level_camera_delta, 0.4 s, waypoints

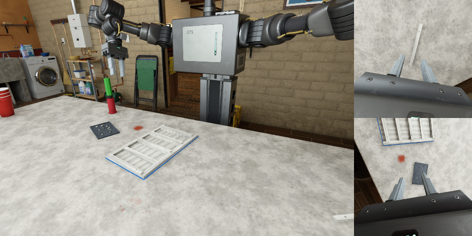R -269 140 844, 8 92 -39, -53 -29 -79, 44. L 429 279 295, 0 100 0, -7 0 100, 44. Base. Camera 388, -1 40 92, 100 3 0

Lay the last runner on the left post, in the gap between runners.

R500500500500499500500 L497520502500500500482 B500500501
